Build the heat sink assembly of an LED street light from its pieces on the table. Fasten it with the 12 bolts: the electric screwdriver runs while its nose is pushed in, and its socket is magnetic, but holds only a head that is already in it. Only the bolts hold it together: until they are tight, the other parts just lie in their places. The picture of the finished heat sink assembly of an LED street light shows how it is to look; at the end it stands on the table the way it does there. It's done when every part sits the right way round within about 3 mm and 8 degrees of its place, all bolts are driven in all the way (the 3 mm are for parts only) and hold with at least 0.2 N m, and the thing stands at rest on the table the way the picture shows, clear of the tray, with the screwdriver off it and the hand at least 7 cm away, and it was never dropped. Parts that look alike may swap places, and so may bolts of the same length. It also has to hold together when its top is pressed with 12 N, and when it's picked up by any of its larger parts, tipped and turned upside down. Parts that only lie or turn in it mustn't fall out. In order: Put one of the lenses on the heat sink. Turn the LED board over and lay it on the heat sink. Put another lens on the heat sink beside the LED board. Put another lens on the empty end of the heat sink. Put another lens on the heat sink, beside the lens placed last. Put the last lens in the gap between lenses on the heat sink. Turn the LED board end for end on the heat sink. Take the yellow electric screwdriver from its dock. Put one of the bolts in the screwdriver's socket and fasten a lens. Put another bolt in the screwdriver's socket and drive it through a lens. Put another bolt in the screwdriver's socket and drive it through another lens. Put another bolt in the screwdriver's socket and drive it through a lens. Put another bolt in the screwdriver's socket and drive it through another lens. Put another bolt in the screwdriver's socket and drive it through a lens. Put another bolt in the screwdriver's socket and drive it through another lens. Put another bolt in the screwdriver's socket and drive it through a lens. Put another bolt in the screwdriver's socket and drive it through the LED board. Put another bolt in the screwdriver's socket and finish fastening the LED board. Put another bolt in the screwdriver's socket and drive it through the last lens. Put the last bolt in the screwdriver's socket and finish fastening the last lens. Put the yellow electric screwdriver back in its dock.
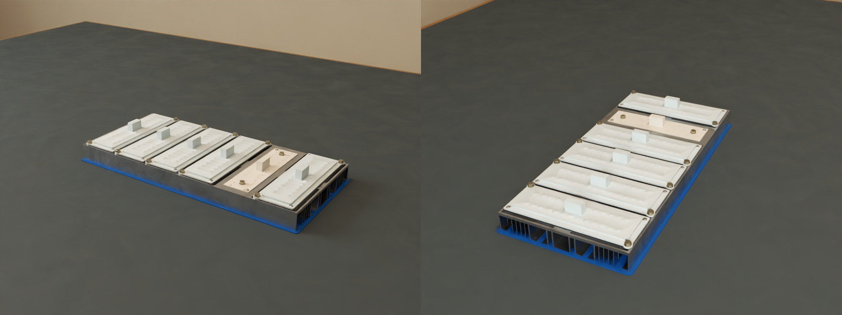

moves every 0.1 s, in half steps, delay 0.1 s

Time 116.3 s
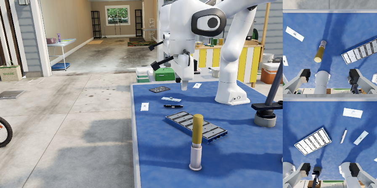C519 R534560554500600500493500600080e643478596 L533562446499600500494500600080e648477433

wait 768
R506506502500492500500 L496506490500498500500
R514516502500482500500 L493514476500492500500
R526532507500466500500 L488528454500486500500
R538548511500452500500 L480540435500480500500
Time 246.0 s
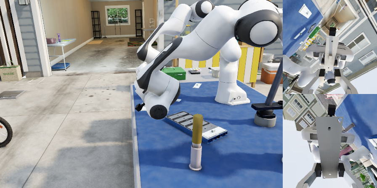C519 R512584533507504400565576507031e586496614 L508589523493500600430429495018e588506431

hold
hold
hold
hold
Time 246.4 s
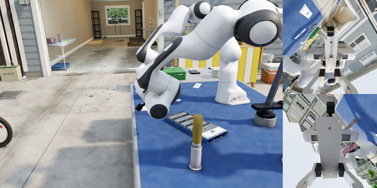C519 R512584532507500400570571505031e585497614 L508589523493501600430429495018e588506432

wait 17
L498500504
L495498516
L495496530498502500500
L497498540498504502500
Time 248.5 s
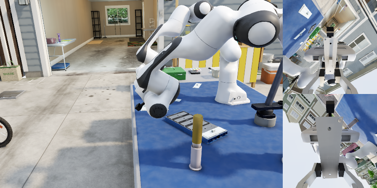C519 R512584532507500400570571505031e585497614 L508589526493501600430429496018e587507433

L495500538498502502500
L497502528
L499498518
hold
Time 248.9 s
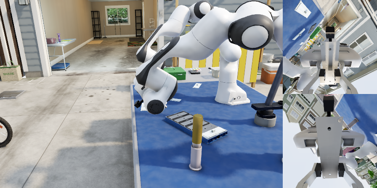C519 R512584532507500400570571505031e585497614 L507589532494502600430428498018e586509435

hold
hold
L498500500500500500497
hold
hold
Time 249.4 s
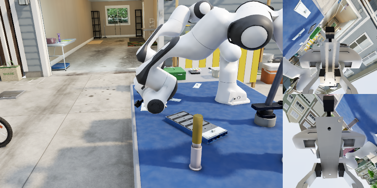C519 R512584532507500400570571505031e585497614 L507589533494502600430428498015e586509436

L502500500500500500497
hold
L500500500500500500497
hold
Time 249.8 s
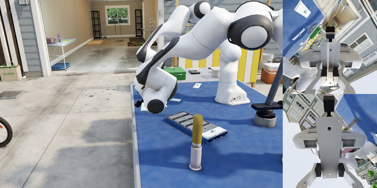C519 R512584532507500400570571505031e585497614 L507589533494502600430428498008e586509436

L500500500500500500497
hold
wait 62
R500500500500502500515
hold
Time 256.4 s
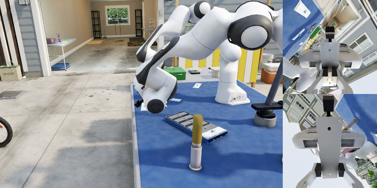C519 R512584532507500400570571505031e585497614 L507588533494502600430428498007e586509436

hold
hold
L500500500
hold
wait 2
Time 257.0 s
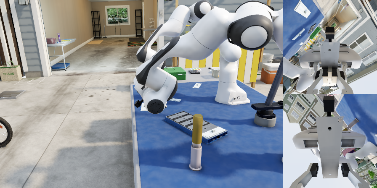C519 R512584532506500400570571504046e585497614 L507589533494502600430428498007e586509436

R500500508
R499500522
R497502540
R496504556
R500506568508500498500 L500500494
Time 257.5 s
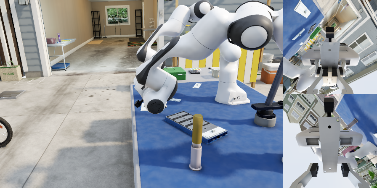C519 R512584536506500400570571504046e586497616 L507589533494502600430428498007e586509436

R505508578524500497500 L503500478
R511508584544500497500 L505502464496500506500
R513514598560500496500 L511506456487500522500
R517516605570502494500 L521512457479504537500
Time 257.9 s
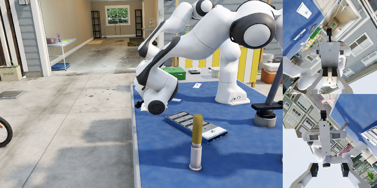C519 R513586553506517402572568516046e593492617 L507589529494503600431427498007e587507434

R518520609576504495500 L531518457472508551500
R518518609578506497500 L537524459468510559500
R518516607576508497500 L537526457466514561500
R518514607576508499500 L537524457466518561500
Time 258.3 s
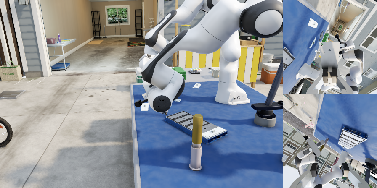C519 R517590576505564423576547544046e608483614 L513593519494519598461409516007e594500434

R518512611576508501500 L538522455466520559500
R516512609576510503500 L537520457464524557500
R517512605572510504500 L537522459464528557500
R515512587560508504500 L537524463466532555500
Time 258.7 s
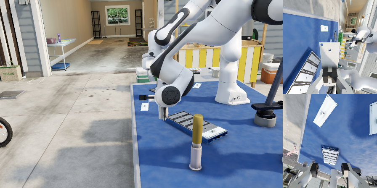C519 R522593602502596472581514557046e620479611 L522598508495543590514411543007e604492436

R510508562544506503500 L541526467466534553500
R507504534528504503500 L543526471464536551500
R504502514 L543524473464540549500
L543522477466542547500
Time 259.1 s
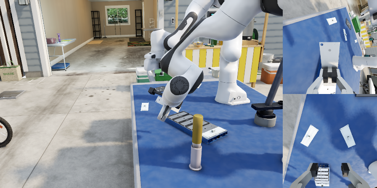C519 R524595614501600498583501555046e622478611 L530603502495560580553434553007e609488437

L545522483466546545500
L548524488467548541500
L548524490467550539500
L550522494467552535500
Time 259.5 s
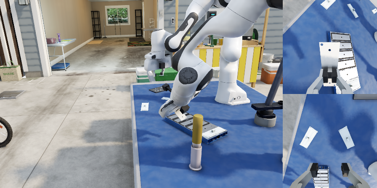C519 R524595614500600500583500555046e622478611 L539608497496576565586469540007e616485440

L552522500465554533500
L552524504467556531500
L554524510467558527500
L556526512467560523500
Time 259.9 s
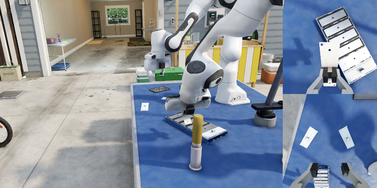C519 R524595614500600500583500556046e622478611 L551613496498590545600502501007e621483444

L562526516467562521500
L565530516469562517500
L565530516469562515500
L562530512470562511500
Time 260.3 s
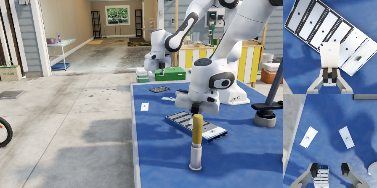C519 R524595614500600500583500556046e622478611 L562618499499597526591512459007e623483447

L550530512470564507500
L536534507474556503500
L522542503482540501500
L514546500490522500500
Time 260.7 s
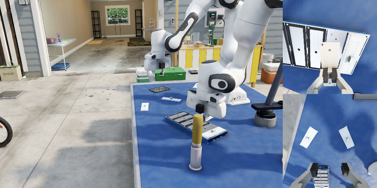C519 R524595614500600500583500556046e622478611 L573625501500600504563504422007e623484451

L506536500
L502522502500502500500
hold
hold
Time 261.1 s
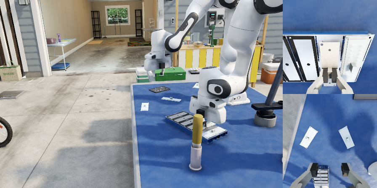C519 R524595614500600500583500556046e622478611 L574632501500600500555500416007e617488455

hold
hold
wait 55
L500504500
L500510500502500500500
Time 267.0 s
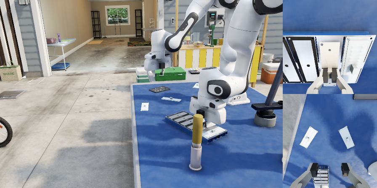C519 R524595614500600500583500556046e622478611 L575633501500600500555500416007e617488456

L500512498
L500510498
L500508500
L500508500
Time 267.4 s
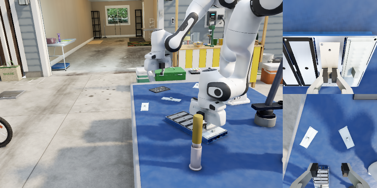C519 R524595614500600500583500556046e622478611 L575635501500600501555501416007e615489456

hold
L500504500
hold
hold
hold
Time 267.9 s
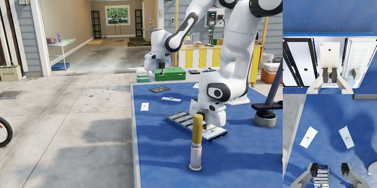C519 R524595614500600500583500556046e622478611 L575635501500600501555500416007e614490457

Le492502494
hold
hold
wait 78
R502500500500498500500 L500502500500500500515
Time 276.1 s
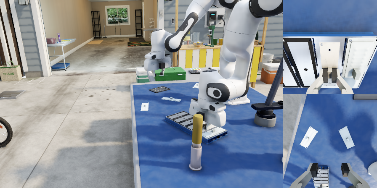C519 R524595614500600500583500556046e622478611 L575635501500600501555500416007e614490456

R514504506500490500500
R530508515502480500500
R553518524500466500500
R571528528500452500477
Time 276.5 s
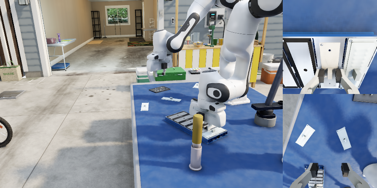C519 R528596616500600500577500564046e624478611 L575636501500600501555500416022e613490456

R579548533500444500500
R573564530500444500500 L500498500
R553582522500464500500 L500486500
R534596513 L502470500500498500500
